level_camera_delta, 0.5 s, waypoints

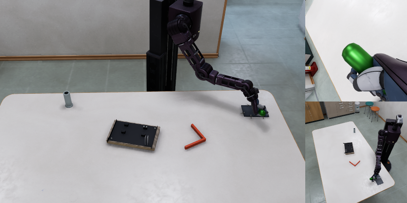R 666 1251 1315, 92 27 -29, -39 74 -55, 0, tips 30 54 86, 17 31 58, 4 29 58, -8 26 54, -18 26 52. Base. Camera 1328, 0 66 75, 100 -1 0

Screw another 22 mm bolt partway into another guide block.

R485480495500500500500t499501498i501508487m500511493r499509491l500508488 B500500500
